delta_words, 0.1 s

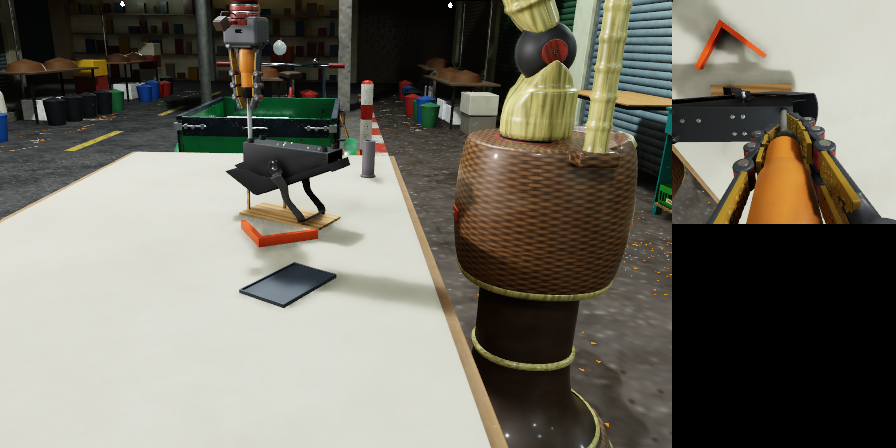R -196 131 1279, 1 100 1, -89 0 45, 25. Base. Camera 400, 0 31 95, 100 -1 0

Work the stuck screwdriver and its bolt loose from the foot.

R up 3 tipright 1 close 19 B500500500
